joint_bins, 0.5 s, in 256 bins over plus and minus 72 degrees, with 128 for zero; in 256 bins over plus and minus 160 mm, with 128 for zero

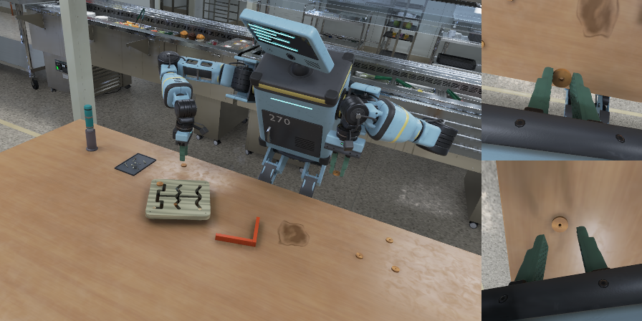R joints 139 81 -124 132 -99 76 -58, 359 -360 52, 0 0 -100, 94 34 0, 38. L joints 131 56 -80 117 104 -103 63, 438 260 241, 0 0 -100, 0 -100 0, 23. Torso joints 359. Base. Camera 1534 362 838, -81 -32 -50, -42 90 11

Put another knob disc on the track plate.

125 127 127 127 125 125 129 88 129 127 129 126 129 126 128 34 128 128 128 128
